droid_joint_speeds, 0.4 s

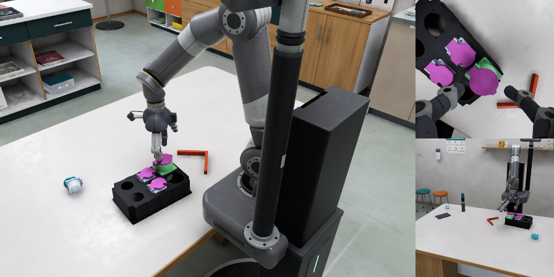R joints -20 8 -9 127 -16 54 49, 451 70 160, 0 -4 -100, 63 -77 3, 67, tips 0 -47 176, 30 118 162, 0 44 178, -30 116 164. Torso joints 679. Base. Camera -377 686 915, 57 -59 -57, -71 -70 1

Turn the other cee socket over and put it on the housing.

[0.00, -0.03, 0.00, -0.01, -0.02, 0.05, -0.01, 0.56, 0.000, 0.000, 0.000, 0.000, 0.003, -0.001, 0.000, 0.000, 0.000, 0.000, 0.007, -0.006, 0.000, 0.000, 0.000, 0.000]
